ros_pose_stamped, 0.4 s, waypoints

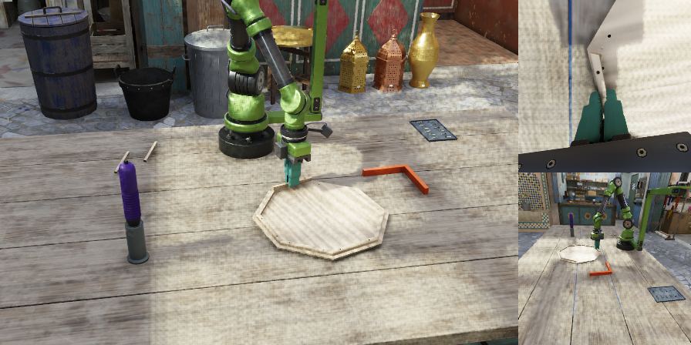R 271 83 792, 0 0 -100, 96 29 0, 8. Camera 1481 -205 1527, -86 14 -50, 16 99 1
pose: {position: {x: 0.2706, y: 0.0826, z: 0.7924}, orientation: {x: -0.596, y: -0.803, z: 0.000, w: 0.002}}
gripper: {position: 0.0078}

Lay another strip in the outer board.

pose: {position: {x: 0.2757, y: 0.0841, z: 0.7873}, orientation: {x: -0.592, y: -0.806, z: -0.002, w: 0.003}}
gripper: {position: 0.0000}
